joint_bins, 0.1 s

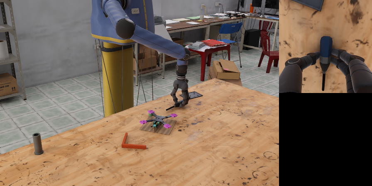R joints 80 32 -110 96 -65 -11 150, 720 -159 24, -1 0 -100, 100 4 -1, 29, tips 0 -26 176, 15 25 178, -15 25 178. Torso joints 825. Base. Camera 1926 -1694 893, -67 64 -38, 69 72 0

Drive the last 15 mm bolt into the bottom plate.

128 128 128 128 128 128 128 22 128 128 128 128 126 128 128 127 127 128 128 128 128
